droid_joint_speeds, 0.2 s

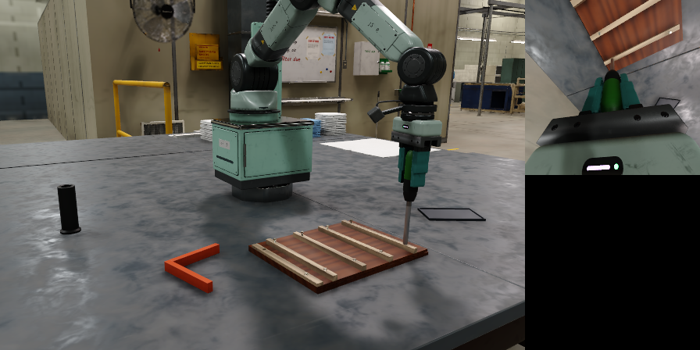R joints 4 53 17 80 -17 50 -61, 570 28 167, -1 0 -100, -98 20 1, 29. Camera 1164 -663 371, -85 48 -22, 50 87 0

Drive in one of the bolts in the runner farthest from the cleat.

[0.00, 0.01, 0.00, 0.00, 0.00, -0.01, 0.00, 1.00]
